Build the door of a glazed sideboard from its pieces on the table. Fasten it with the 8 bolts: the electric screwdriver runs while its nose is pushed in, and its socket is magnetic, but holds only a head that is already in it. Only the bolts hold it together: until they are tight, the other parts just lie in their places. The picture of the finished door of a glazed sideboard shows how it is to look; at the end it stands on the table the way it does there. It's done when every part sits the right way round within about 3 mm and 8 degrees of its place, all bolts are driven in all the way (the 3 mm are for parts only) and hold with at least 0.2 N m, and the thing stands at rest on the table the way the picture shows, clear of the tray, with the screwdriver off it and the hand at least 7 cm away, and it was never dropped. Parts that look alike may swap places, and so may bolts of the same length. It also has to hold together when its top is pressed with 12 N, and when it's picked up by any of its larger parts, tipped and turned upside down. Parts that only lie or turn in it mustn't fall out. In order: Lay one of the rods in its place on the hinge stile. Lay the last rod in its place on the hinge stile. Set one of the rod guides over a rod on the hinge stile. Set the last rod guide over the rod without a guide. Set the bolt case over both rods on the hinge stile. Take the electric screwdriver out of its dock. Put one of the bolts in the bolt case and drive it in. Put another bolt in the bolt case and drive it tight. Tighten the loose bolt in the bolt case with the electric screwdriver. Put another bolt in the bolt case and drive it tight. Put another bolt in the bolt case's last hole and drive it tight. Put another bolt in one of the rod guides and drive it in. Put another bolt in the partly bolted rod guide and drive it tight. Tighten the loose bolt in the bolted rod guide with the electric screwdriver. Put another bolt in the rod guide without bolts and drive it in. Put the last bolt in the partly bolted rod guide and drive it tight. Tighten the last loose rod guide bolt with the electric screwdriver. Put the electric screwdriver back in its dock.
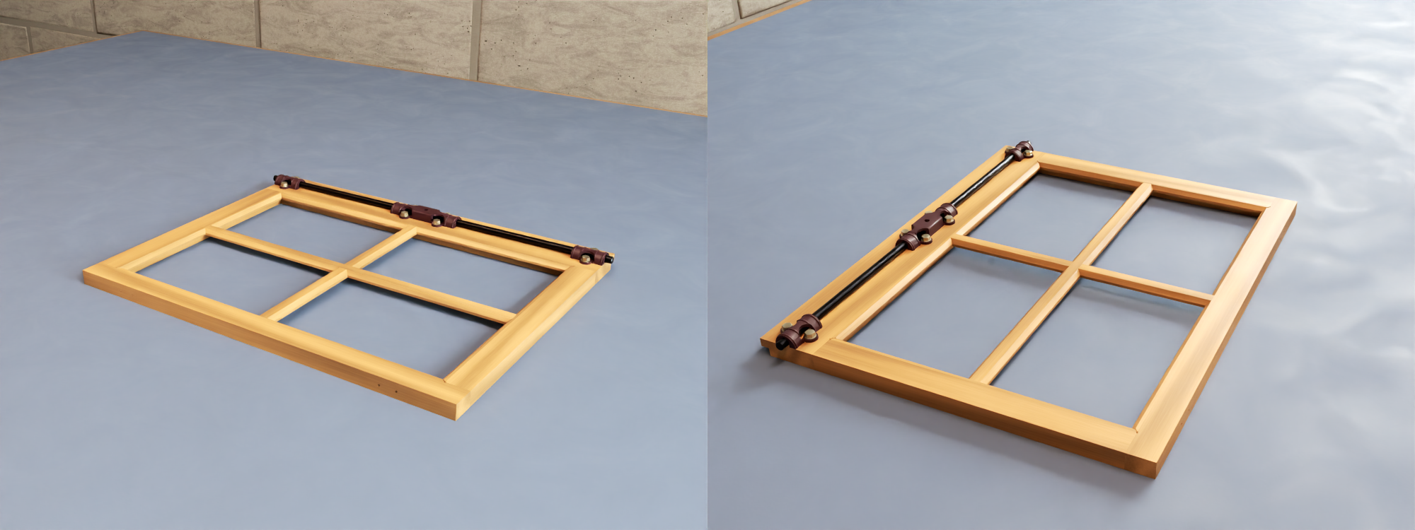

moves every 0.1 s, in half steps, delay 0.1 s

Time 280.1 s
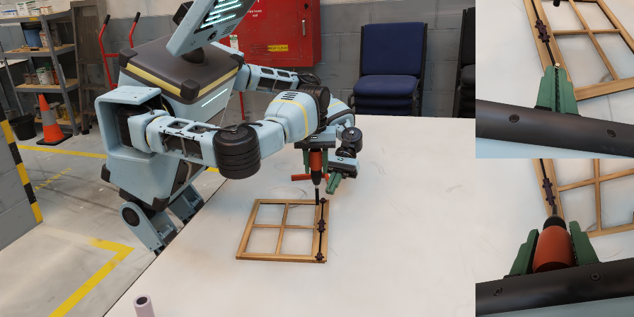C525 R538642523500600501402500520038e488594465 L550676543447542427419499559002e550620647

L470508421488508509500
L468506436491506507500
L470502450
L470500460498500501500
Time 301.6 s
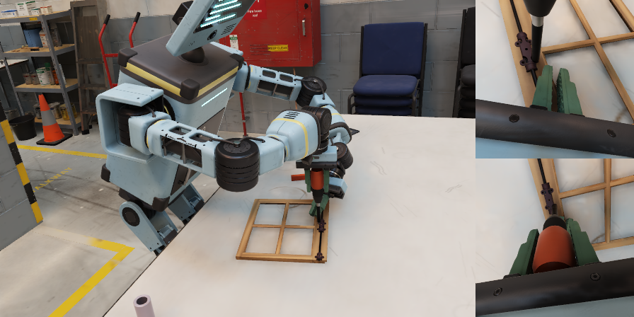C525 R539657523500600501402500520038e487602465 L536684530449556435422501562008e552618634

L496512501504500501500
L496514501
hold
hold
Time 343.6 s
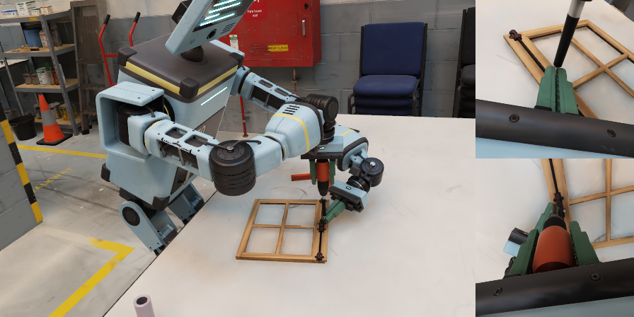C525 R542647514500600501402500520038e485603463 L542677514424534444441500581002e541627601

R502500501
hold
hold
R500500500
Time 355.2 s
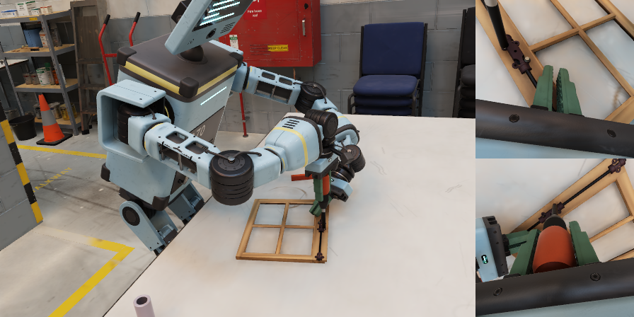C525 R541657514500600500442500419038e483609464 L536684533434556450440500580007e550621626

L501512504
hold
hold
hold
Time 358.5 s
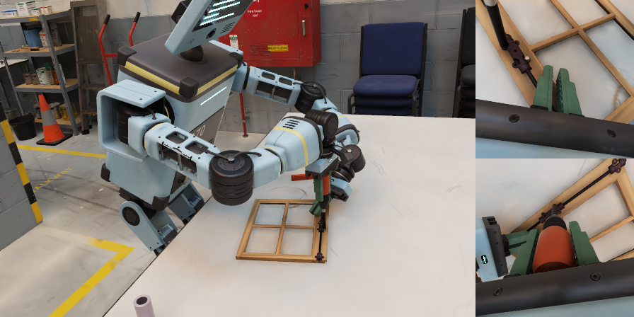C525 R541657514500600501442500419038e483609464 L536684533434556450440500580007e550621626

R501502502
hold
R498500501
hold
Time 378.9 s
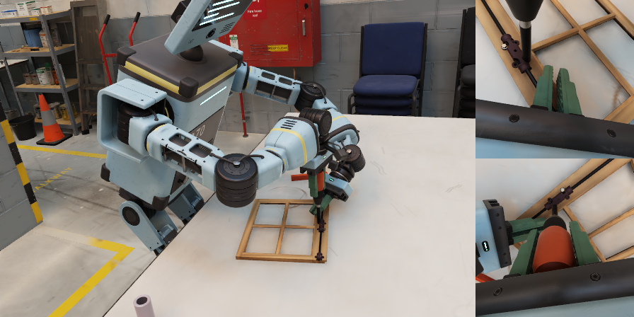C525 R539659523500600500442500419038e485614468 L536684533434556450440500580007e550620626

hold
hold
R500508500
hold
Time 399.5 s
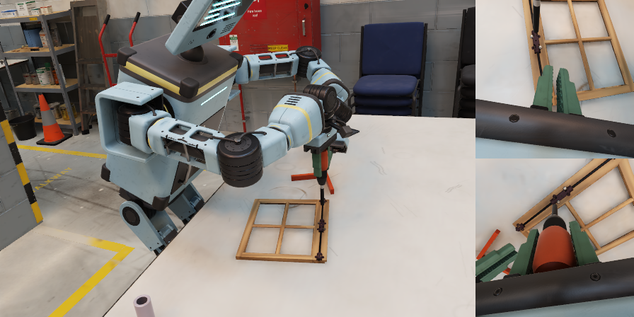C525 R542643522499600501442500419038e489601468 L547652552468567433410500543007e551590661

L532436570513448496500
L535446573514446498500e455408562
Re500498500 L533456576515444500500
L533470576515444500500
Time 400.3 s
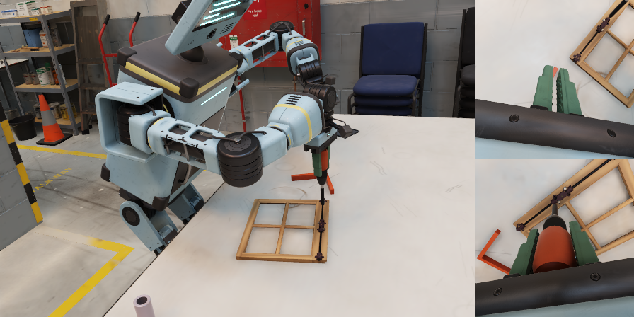C525 R542643522499600500442500419038e489601468 L561637587524580446409499460007e531577690

Re500496500 L540500593515436508500
L537506596515438510500e473526528
L536500594513438511500
L532510595512436515500
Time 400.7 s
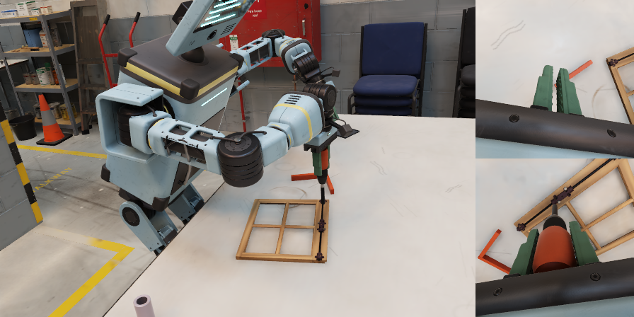C525 R542643522499600500442500419038e489602468 L569637607538587469437500422007e524583697

L534502592510436514500
L529508590508438514500e486502510
L524508589507438517500
L523506591505436517500
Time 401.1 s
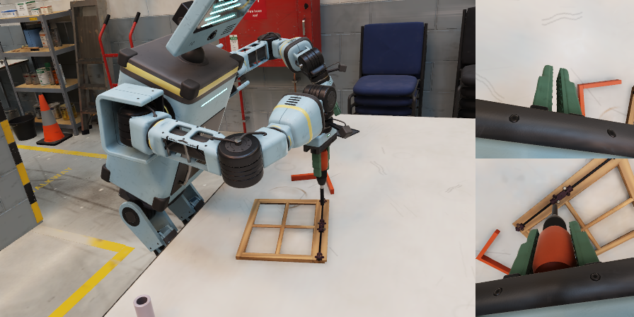C525 R542642522500600501442500419038e489601468 L576637627538592492481499402007e520584700

L522506594503438518500
L523500591500438516500
L520498588500438515500
L518500586498438515500
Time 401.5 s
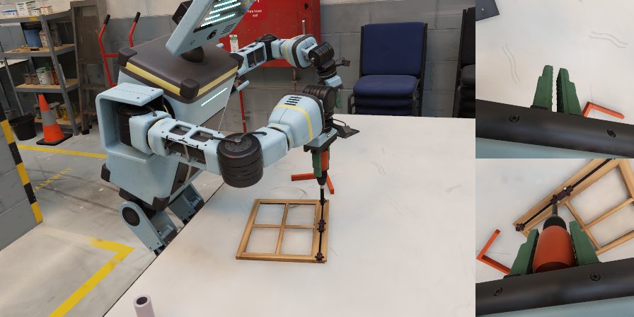C525 R542643522499600501442500419038e489601468 L581638647526596508528500404007e517587702

L515504585495438514500
L518512582493438512500
L520520582491438513500
L519532584489440511500
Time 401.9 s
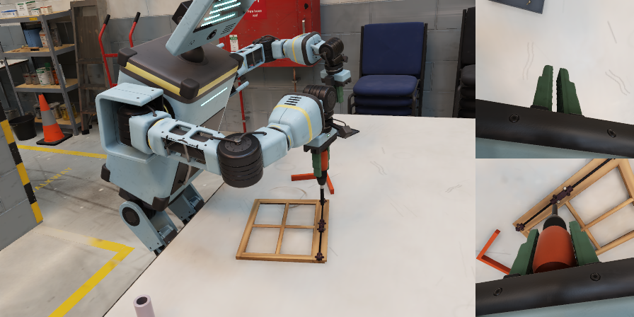C525 R542643522499600501442500419038e489601468 L585640665511599511570500428007e515589704

L519544584490440509500
L522556579489442507500
L522566573489444505500
L520572567488450503500
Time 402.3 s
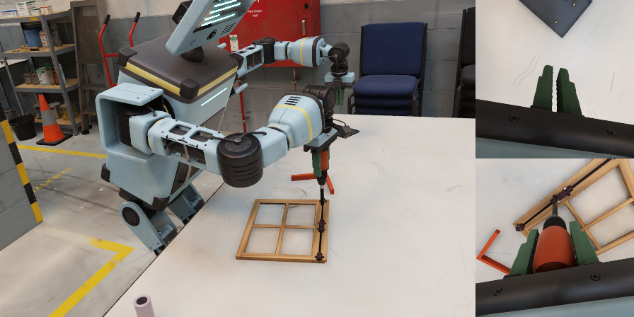C525 R542643522499600500442500419038e489601468 L589652683501600504594501466007e515590704

L519574561488454503500
L515578556490458501500
L514580552491460498500
L513576548491464498500
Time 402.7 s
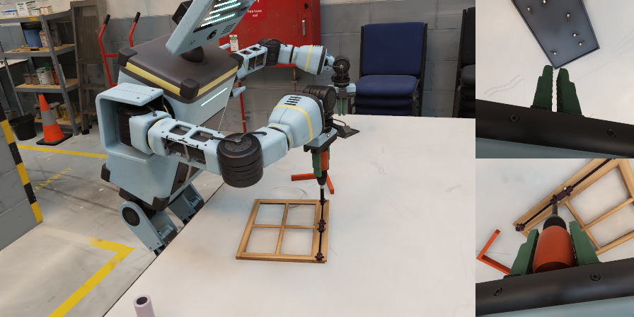C525 R542643522499600500442500419038e489601468 L593670696499600496600501500007e520591701

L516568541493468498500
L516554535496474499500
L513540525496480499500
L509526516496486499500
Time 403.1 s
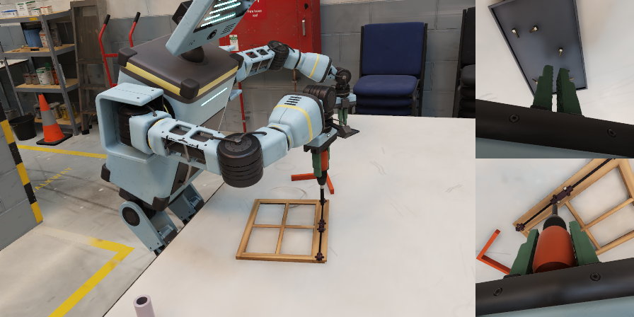C525 R542643522499600500442500419038e489601468 L596682703501600491598501520007e527595695

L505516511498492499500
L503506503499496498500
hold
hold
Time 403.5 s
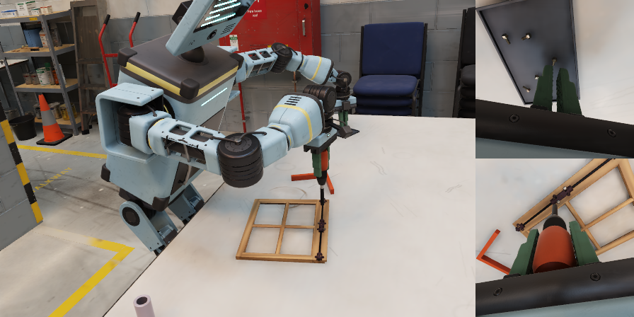C525 R542643522499600500442500419038e489601468 L597684705502599490597500524007e528596694

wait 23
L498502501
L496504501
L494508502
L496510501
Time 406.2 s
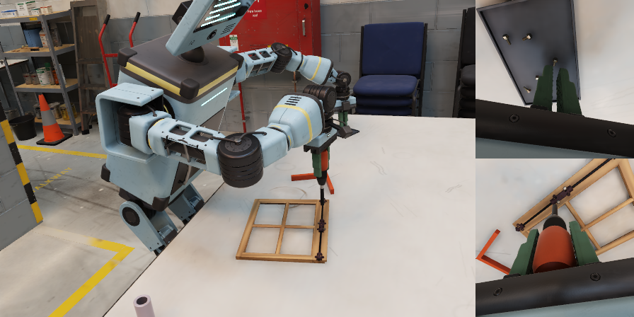C525 R542643522499600500442500419038e489601468 L596685705502599490597500524007e527596695

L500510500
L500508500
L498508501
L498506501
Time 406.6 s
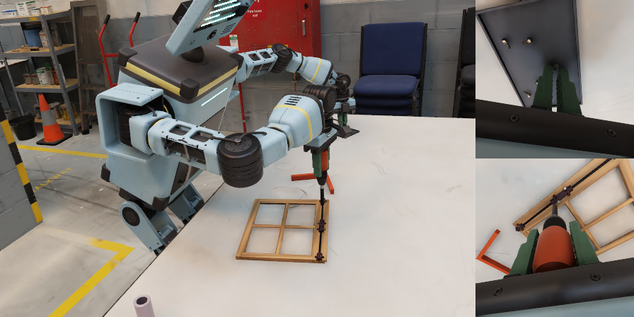C525 R542643522499600500442500419038e489601468 L596687705502599490597500524007e528597694

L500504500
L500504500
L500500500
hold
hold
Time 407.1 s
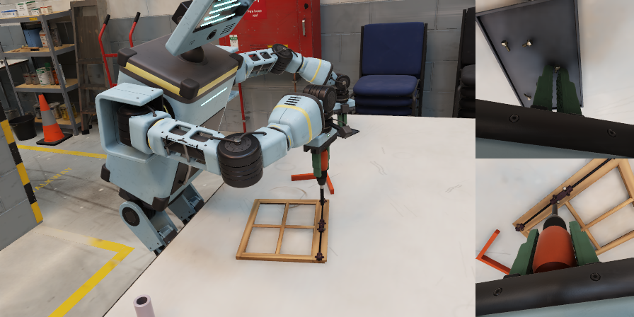C525 R542643522499600500442500419038e489601468 L596688705502599490597500524007e528597694

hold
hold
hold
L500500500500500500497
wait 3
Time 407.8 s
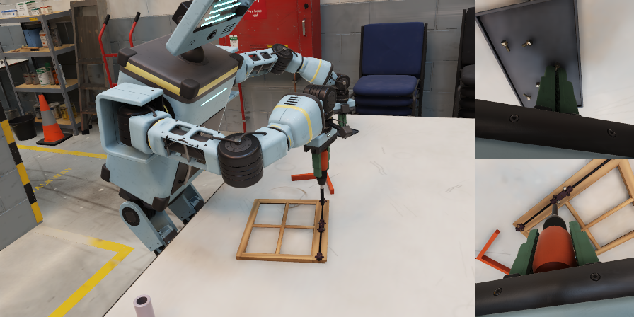C525 R542643522499600500442500419038e489601468 L596688705502599490597500524002e528597694

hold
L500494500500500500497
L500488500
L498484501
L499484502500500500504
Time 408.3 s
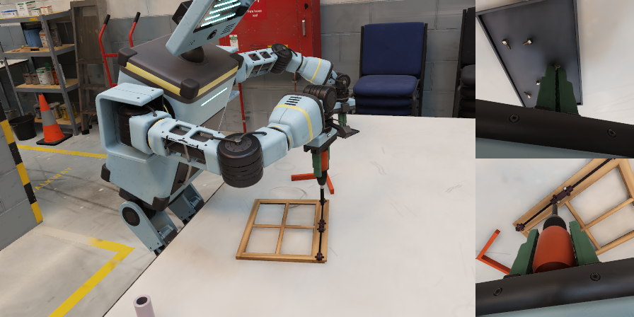C525 R542643522499600500442500419038e489601468 L596686705502599490597500524002e527596695

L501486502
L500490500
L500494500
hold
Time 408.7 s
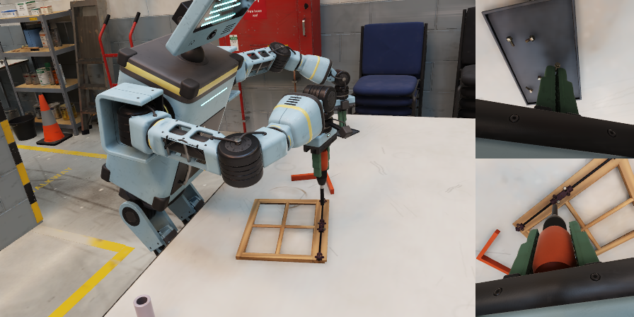C525 R542643522499600500442500419038e489601468 L596683705502599490597500524002e526595696

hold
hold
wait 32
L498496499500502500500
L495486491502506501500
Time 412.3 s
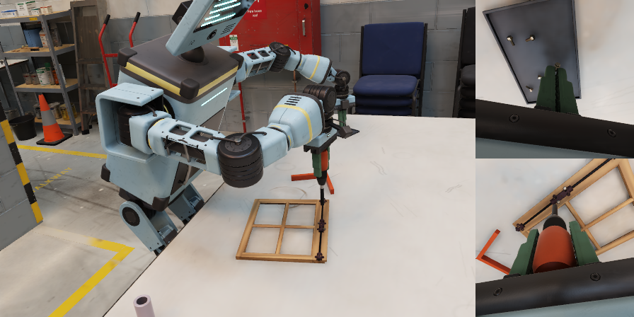C525 R542643522499600500442500419038e489601468 L596683705502599490597500524002e526595696

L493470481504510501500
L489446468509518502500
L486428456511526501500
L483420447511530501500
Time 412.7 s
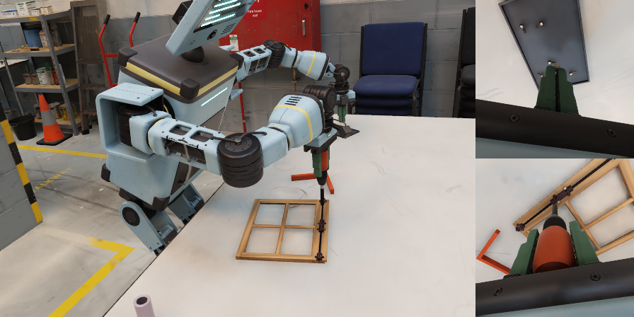C525 R542643522499600500442500419038e489601468 L593672698501600496599500510002e520592701

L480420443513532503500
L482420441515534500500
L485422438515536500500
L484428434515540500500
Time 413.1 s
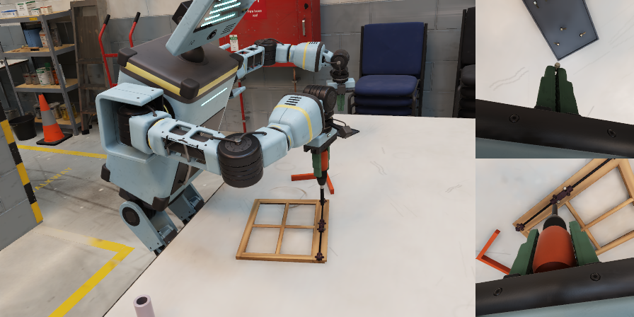C525 R542643522499600500442500419038e489601468 L590654686501600507599500484002e515590704

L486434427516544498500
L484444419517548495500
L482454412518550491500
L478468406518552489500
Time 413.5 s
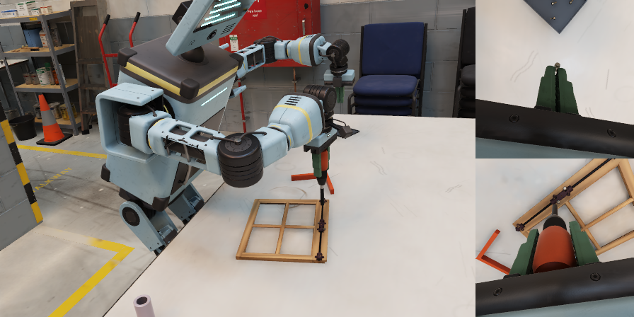C525 R542643522499600500442500419038e489601468 L586641668511598519587500450002e517589702

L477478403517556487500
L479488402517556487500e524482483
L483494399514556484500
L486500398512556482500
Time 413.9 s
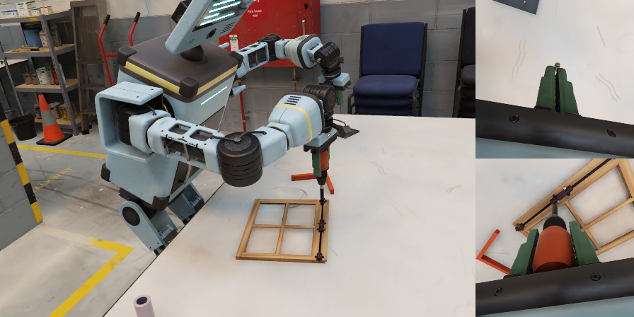C525 R542642522500600500442500419038e489600468 L582637646531592522558500418002e523585698

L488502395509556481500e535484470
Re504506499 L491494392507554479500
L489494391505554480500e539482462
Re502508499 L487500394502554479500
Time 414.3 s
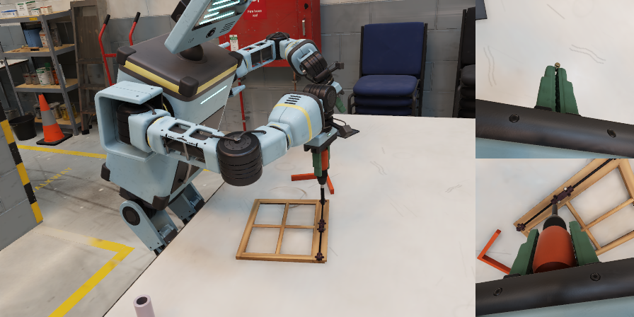C525 R542644522498600500442499419038e489602468 L579638622551585511519501402002e532583691

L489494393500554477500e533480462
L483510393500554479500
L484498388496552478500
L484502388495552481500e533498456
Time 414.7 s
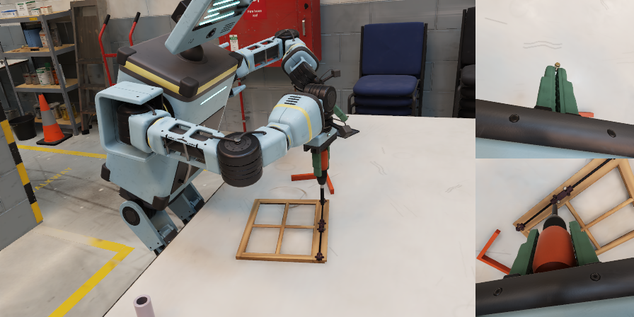C525 R542643522499600500442500419038e489601468 L576637598565575486478501402002e540581681

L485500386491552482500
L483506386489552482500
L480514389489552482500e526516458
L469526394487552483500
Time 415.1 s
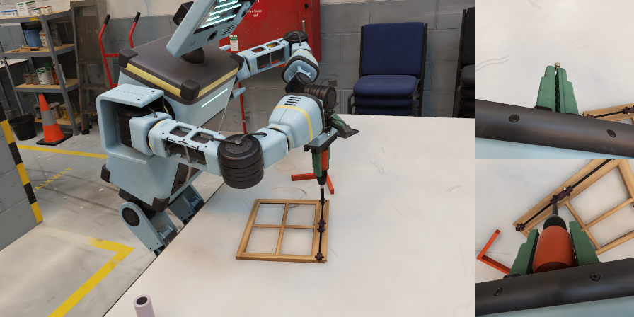C525 R542643522499600500442500419038e489601468 L572638572563564456442501419002e546583671

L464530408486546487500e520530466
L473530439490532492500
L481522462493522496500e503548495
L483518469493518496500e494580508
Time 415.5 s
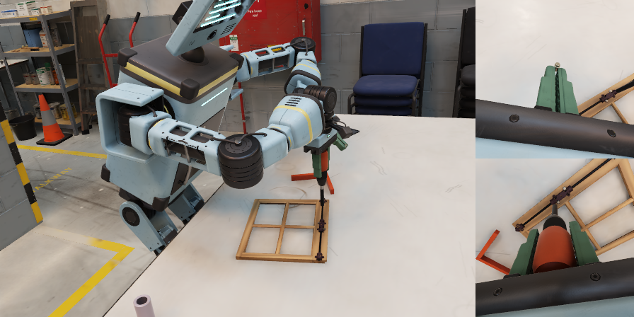C525 R542643522499600500442500419038e489601468 L566643557552555435422500437002e549590665

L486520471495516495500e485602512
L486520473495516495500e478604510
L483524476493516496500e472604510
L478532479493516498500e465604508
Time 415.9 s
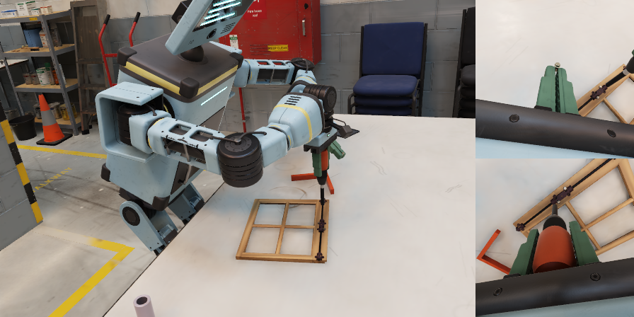C525 R542643522499600501442500419038e489602468 L562648550545551426415500448002e545613667

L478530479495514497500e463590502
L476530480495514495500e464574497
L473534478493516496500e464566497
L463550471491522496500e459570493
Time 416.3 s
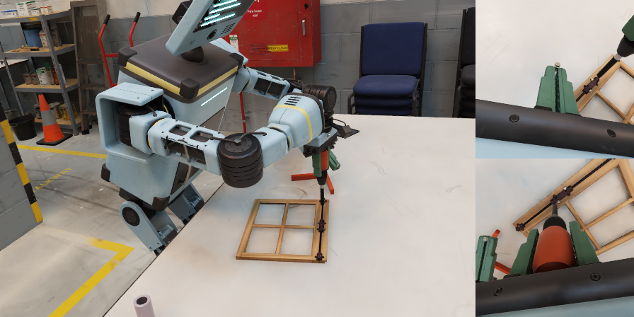C525 R542643522499600501442500419038e489601468 L556655546537546419409500458002e537630667

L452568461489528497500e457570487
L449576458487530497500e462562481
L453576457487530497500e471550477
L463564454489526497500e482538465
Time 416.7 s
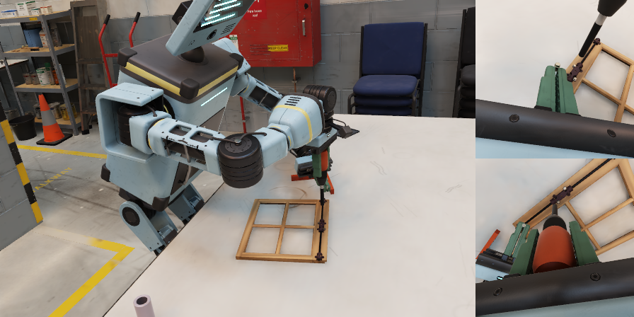C525 R542643522499600500442500419038e489601468 L546671536519538409402499479002e529644663

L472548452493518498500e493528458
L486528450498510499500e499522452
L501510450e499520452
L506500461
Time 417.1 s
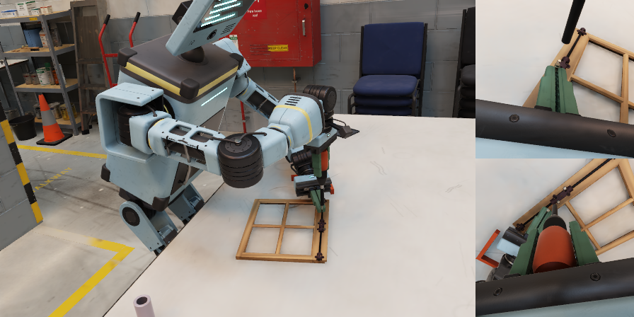C525 R542643522499600500442500419038e489601468 L543678525511534407401500489002e528649653

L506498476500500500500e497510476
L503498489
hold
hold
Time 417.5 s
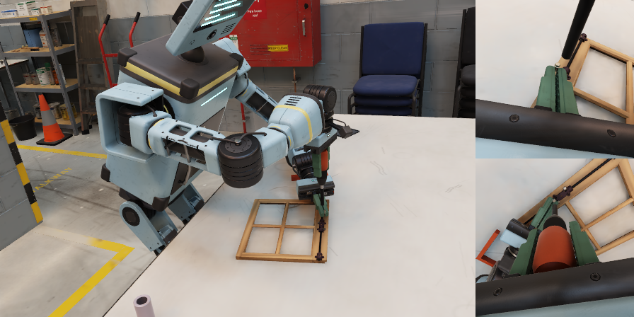C525 R542643522499600500442500419038e489601468 L543678522511534407401500489002e528651649

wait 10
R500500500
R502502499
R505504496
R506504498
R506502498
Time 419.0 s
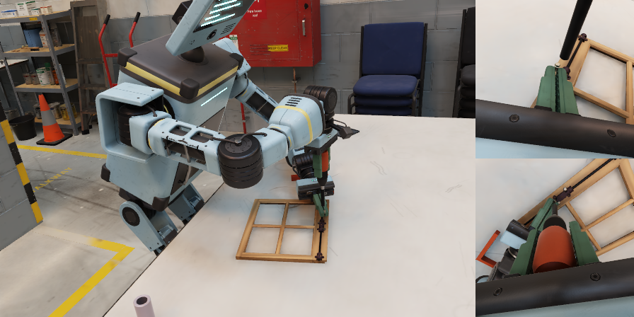C525 R543644522499600501442500419038e489602468 L543678522511534407401500489002e528651649

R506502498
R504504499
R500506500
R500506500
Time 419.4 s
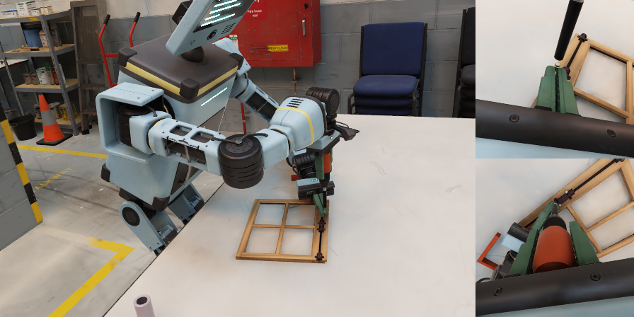C525 R544645522499600500442500419038e489602469 L543678522511534407401500489002e528651649

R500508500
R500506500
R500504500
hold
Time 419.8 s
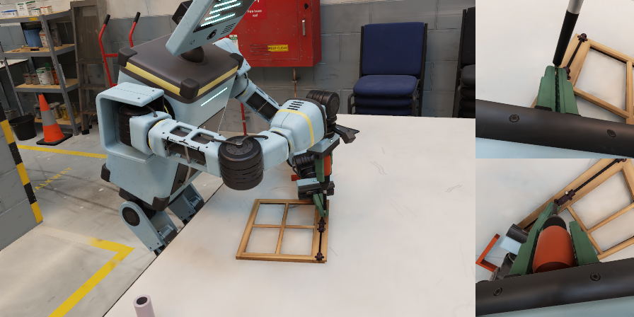C525 R544647522499600500442500419038e489603469 L543678522511534407401500489002e528651649

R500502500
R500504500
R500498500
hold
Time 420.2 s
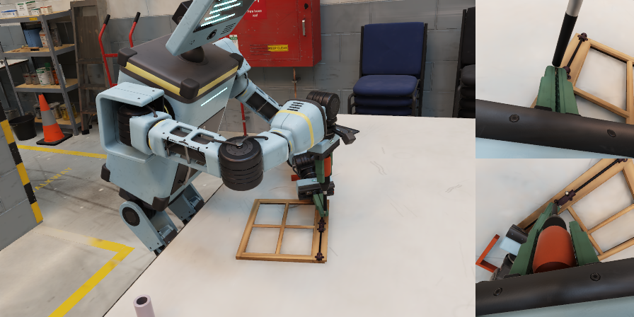C525 R544647522499600501442500419038e489603469 L543678522511535407401500489002e528651649

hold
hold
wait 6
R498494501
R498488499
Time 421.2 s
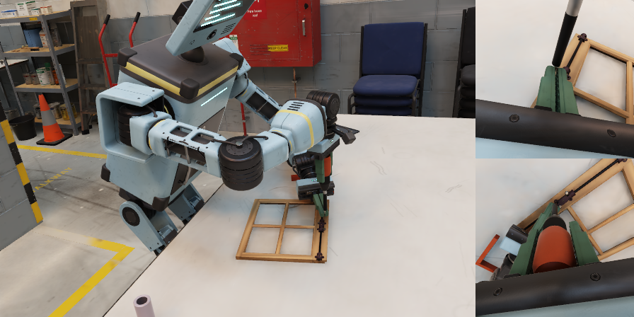C525 R544647522499600500442500419038e489603469 L543678522511534407401500489002e528651649

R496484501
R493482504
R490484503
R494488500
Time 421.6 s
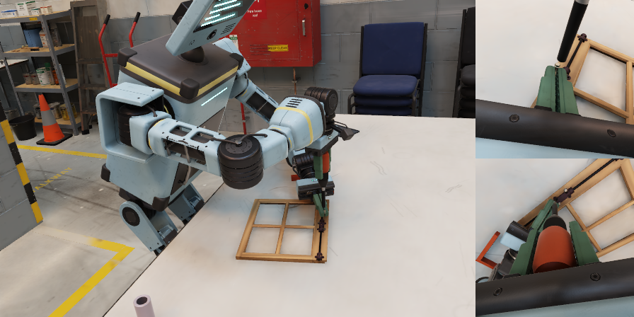C525 R542644522499600500442500419038e489602468 L543678522511534407401500489002e528651649

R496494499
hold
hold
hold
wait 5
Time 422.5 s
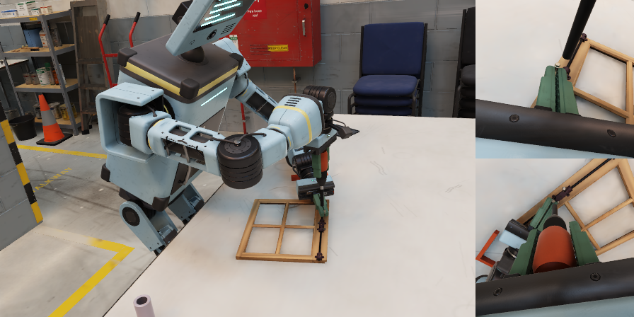C525 R542643522499600500442500419038e489602468 L543678522511534407401500489002e528651649

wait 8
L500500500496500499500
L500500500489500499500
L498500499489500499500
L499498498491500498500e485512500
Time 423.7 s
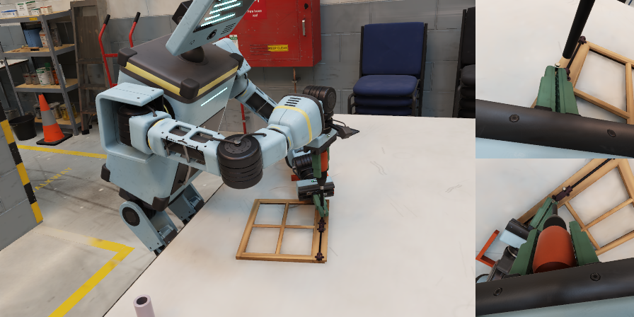C525 R542643522499600500442500419038e489602468 L543678522511529405401500489002e526652650

hold
L500500500498500501500
hold
hold
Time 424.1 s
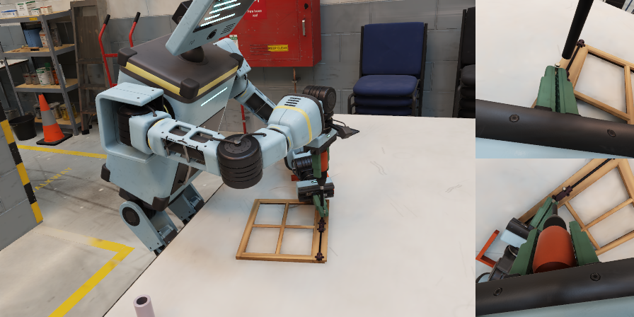C525 R542643522499600500442500419038e489602468 L543678522511527404401500489002e525653650

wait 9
R502500499
R504502499
R504504499
R504504499
R504504499
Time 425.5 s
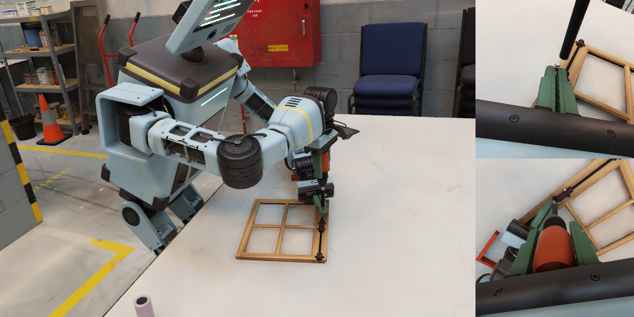C525 R543644522499600501442500419038e489602468 L543678522511527404401500489002e525653650

R504504499
R502504499
R502504499
R500504500
